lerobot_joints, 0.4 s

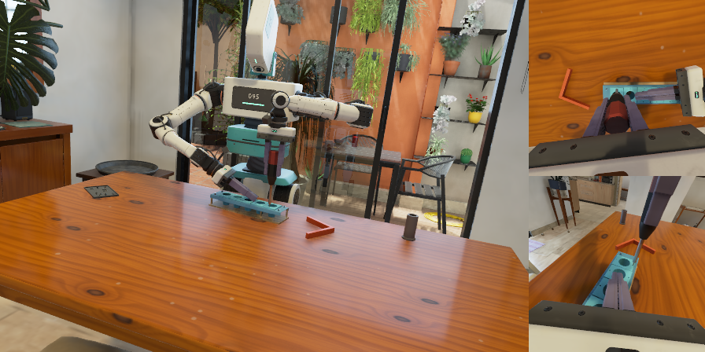R joints 58 26 -89 91 -65 33 -66, 378 129 65, -14 86 -49, 99 17 1, 0. L joints 88 50 -83 114 -89 96 66, 412 205 185, -1 0 -100, 2 -100 0, 35. Torso joints 355. Base. Camera 1725 634 500, -92 -32 -23, -35 93 10
{"right_j1.pos": 57.7, "right_j2.pos": 25.8, "right_j3.pos": -89.5, "right_j4.pos": 91.3, "right_j5.pos": -65.3, "right_j6.pos": 33.4, "right_j7.pos": -66.2, "right_grip.pos": 0, "left_j1.pos": 88.0, "left_j2.pos": 49.6, "left_j3.pos": -82.9, "left_j4.pos": 114.0, "left_j5.pos": -88.9, "left_j6.pos": 95.9, "left_j7.pos": 65.6, "left_grip.pos": 27, "t1.pos": 354.7, "forward.pos": 0.0, "left.pos": 0.0, "turn_left.pos": 0.0}

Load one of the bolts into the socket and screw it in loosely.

{"right_j1.pos": 57.7, "right_j2.pos": 25.7, "right_j3.pos": -89.6, "right_j4.pos": 91.3, "right_j5.pos": -65.5, "right_j6.pos": 33.3, "right_j7.pos": -66.1, "right_grip.pos": 4, "left_j1.pos": 87.9, "left_j2.pos": 49.7, "left_j3.pos": -83.0, "left_j4.pos": 114.3, "left_j5.pos": -89.0, "left_j6.pos": 95.9, "left_j7.pos": 65.7, "left_grip.pos": 0, "t1.pos": 354.7, "forward.pos": 0.0, "left.pos": 0.0, "turn_left.pos": 0.0}
